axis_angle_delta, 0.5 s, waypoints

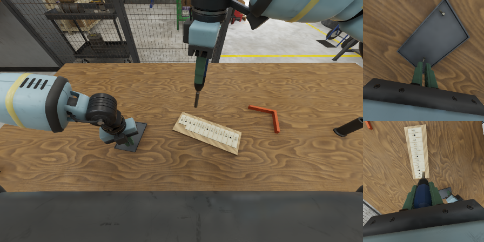R 488 -51 1064, 1 0 -100, -96 29 0, 28. L 417 216 794, 0 0 -100, 38 -92 0, 8. Base. Head 0 55. Camera 200 0 1258, 57 0 -82, 0 -100 0

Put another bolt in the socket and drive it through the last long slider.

right position: 0.0 0.1 0.1; rotation: 0.68 0.68 -0.29 0.2; gripper: 0.0
left position: -0.2 0.2 -1.8; rotation: 0.00 0.00 -1.00 5.0; gripper: 0.9
base: 0.0 0.0 0.0
